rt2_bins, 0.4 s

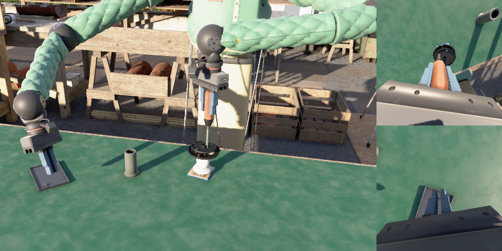R 893 -435 62, 17 31 -94, 96 -27 9, 9. L 731 21 248, 0 0 -100, -63 -77 0, 29. Base. Camera 1753 144 668, -89 -16 -42, -19 98 3

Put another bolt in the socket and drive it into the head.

0 136 117 115 133 143 87 233 128 128 128 128 128 128 255 128 128 128
